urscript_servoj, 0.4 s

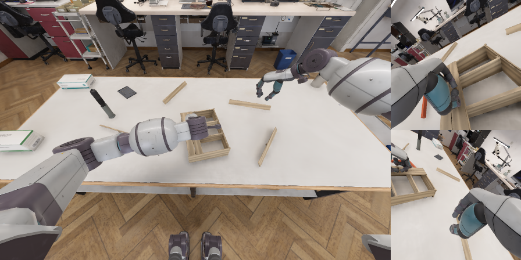R joints 79 63 -61 92 91 -58 -23, 748 -364 244, 0 0 -100, 70 71 0, 21, tips 22 37 153, 29 79 155, 6 79 154. L joints 65 31 -76 116 9 -100 91, 616 24 91, 10 3 -99, -94 -32 -11, 0, tips 25 -45 133, 28 -68 136, 9 -56 79. Torso joints 511. Base. Camera 167 1 713, 59 1 -81, 2 -100 0
servoj([1.3803, 1.0980, -1.0709, 1.6138, 1.5817, -1.0066, -0.4002]) # right
rq_move(210) # right
set_thumb([0.022, 0.037, 0.153]) # right
set_index([0.029, 0.079, 0.155]) # right
set_middle([0.006, 0.079, 0.154]) # right
servoj([1.1347, 0.5388, -1.3282, 2.0301, 0.1617, -1.7400, 1.5961]) # left
rq_move(255) # left
set_thumb([0.025, -0.045, 0.133]) # left
set_index([0.028, -0.068, 0.136]) # left
set_middle([0.009, -0.056, 0.079]) # left
set_torso([0.511])
set_base([0.000, 0.000, 0.0000])

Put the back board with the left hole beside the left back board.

rq_move(209) # right
set_thumb([0.022, 0.038, 0.153]) # right
set_middle([0.006, 0.078, 0.154]) # right
servoj([1.1322, 0.5461, -1.3266, 2.0359, 0.1614, -1.7381, 1.5954]) # left
set_thumb([0.026, -0.050, 0.131]) # left
set_index([0.028, -0.064, 0.133]) # left
set_middle([0.009, -0.056, 0.078]) # left
set_base([0.000, 0.000, -0.0002])
